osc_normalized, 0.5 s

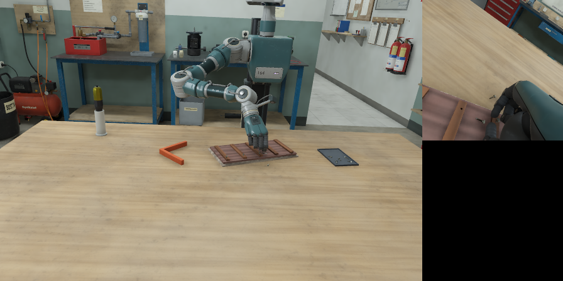R 577 -71 30, 3 16 -99, 98 17 6, 2, tips 18 34 107, 18 58 108, 6 44 74, -9 40 66, -22 39 59. Base. Camera 1688 -298 527, -92 3 -38, 1 100 4

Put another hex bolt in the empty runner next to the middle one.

[0.000, 0.000, 0.000, 0.000, 0.000, 0.000, 1.00, 0.002, 0.038, 0.012, 0.001, 0.019, 0.021, 0.000, 0.000, 0.003, 0.000, 0.000, -0.004, 0.004, 0.006, -0.001, 0.000, 0.000, 0.000]
